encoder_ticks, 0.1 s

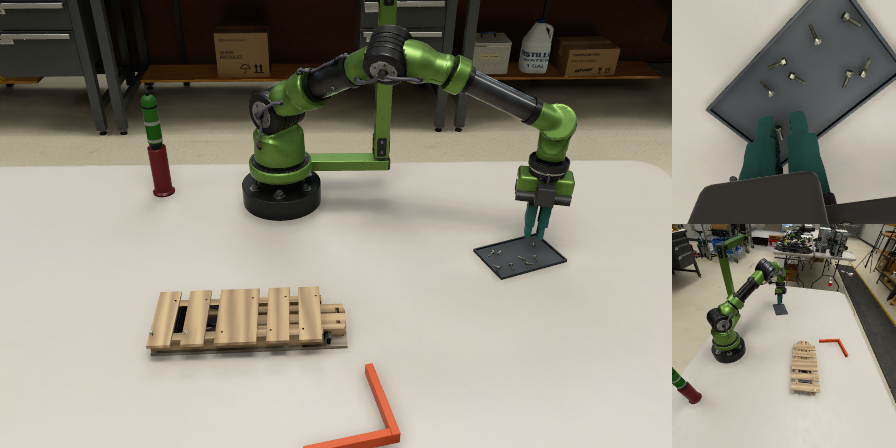R joints -45 54 38 72 -56 78 78, 211 487 56, 1 -1 -100, -24 -97 0, 11. Camera 1177 86 723, -83 2 -56, 3 100 0
1531,2658,2482,2865,1412,2932,2935,11

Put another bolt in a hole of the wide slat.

1517,2688,2480,2843,1412,2922,2925,11
